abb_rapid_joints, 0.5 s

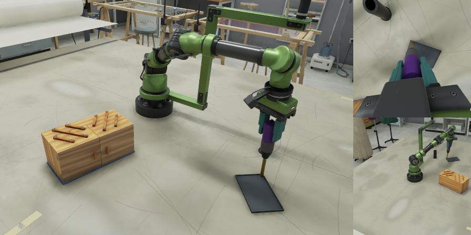R joints -46 57 58 48 -73 108 -107, 184 529 942, -12 5 -99, 38 93 0, 37. Camera 879 607 1348, -75 -42 -51, -52 85 6
MoveAbsJ [-46.5,57.4,58.0,48.1,-73.2,108.3,-106.9], vmax, fine, tool0;
g_MoveTo 37.0;

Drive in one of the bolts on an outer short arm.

MoveAbsJ [-46.4,57.9,58.2,49.4,-72.8,106.6,-105.2], vmax, fine, tool0;
g_MoveTo 36.1;
